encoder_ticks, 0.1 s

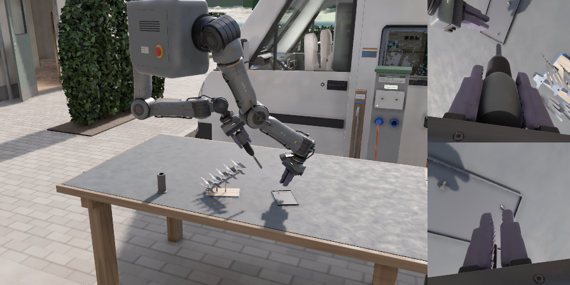R joints 21 1 24 41 -39 -78 20, 441 -237 67, -20 35 -91, 13 94 33, 11. L joints -6 6 -63 108 36 -65 86, 306 -108 260, 42 -35 -84, -75 39 -53, 37. Torso joints 665. Base. Camera -932 -1284 820, 63 71 -31, 74 -67 -1
2290,2064,2315,2518,1607,1166,2281,11,1984,2112,1327,3272,2460,1313,3024,37,665,0,0,2048

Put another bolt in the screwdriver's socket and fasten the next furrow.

2260,2088,2257,2557,1528,1204,2186,11,2081,2142,1248,3331,2562,1134,2971,0,665,0,0,2048
